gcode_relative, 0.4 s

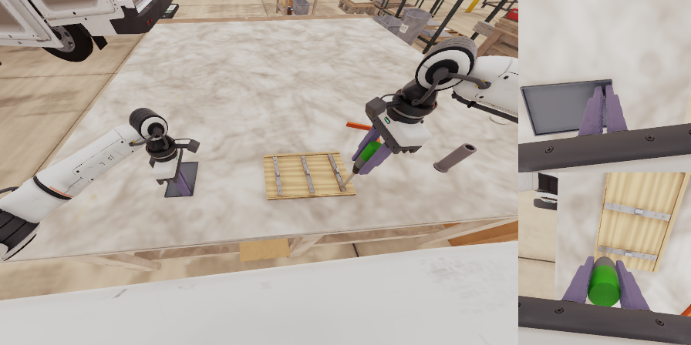R 405 -324 152, 1 2 -100, 100 -1 1, 37. L 450 211 18, -12 1 -99, -99 -5 12, 6. Base. Camera 141 -7 538, 56 -6 -82, -11 -99 0

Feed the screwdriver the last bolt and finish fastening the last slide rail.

T1 G91 G1 X0.0 Y0.0 Z0.0 A0.0 B0.0 C0.0 S27.2
T2 G91 G1 X6.1 Y5.1 Z3.7 A0.0 B0.0 C0.0 S6.2
